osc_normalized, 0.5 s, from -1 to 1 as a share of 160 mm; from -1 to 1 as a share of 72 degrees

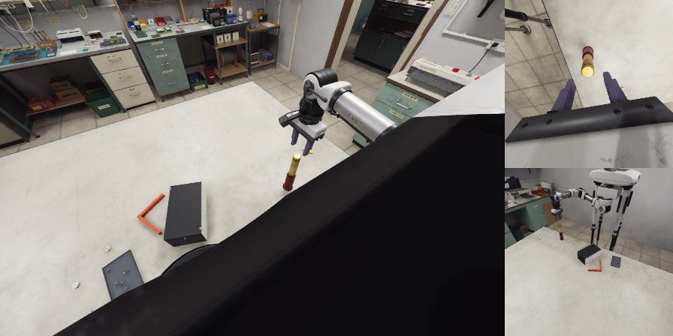R 507 -413 267, 1 0 -100, 100 0 1, 52. Base. Head -32 52. Camera 233 -40 705, 52 -33 -79, -53 -85 0

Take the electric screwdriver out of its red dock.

[-0.018, 0.009, -0.362, 0.000, 0.000, 0.000, 0.05, 0.000, 0.000, 0.000, 0.000, 0.000]
